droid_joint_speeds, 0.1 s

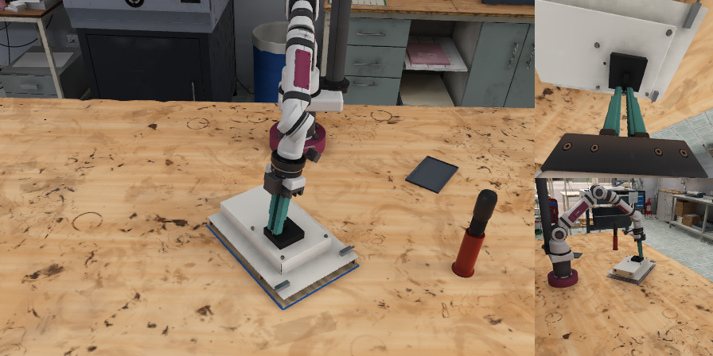R joints 3 42 86 -25 54 39, 490 -57 105, 11 -14 -98, 76 65 -1, 8. Camera 1276 -46 815, -80 -3 -60, -4 100 0

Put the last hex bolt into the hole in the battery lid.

[-0.02, 0.02, 0.01, 0.00, -0.03, 0.04, 0.93]
